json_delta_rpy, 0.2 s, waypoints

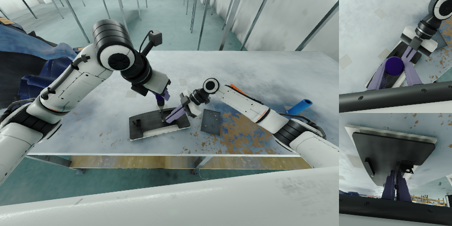R 460 -39 33, -10 70 -71, -99 -13 1, 6. L 464 -11 211, 39 -30 -87, -60 -80 0, 37. Base. Head -6 54. Camera 143 -8 529, 58 -6 -81, -10 -99 0

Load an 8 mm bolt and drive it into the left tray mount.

{"right": {"position": {"x": -0.2, "y": -0.1, "z": 0.6}, "rotation": {"roll": 0.0, "pitch": -0.1, "yaw": -0.1}, "grip": 0.00}, "left": {"position": {"x": -0.1, "y": 0.0, "z": 0.8}, "rotation": {"roll": 0.0, "pitch": 0.1, "yaw": 0.1}, "grip": 0.01}}
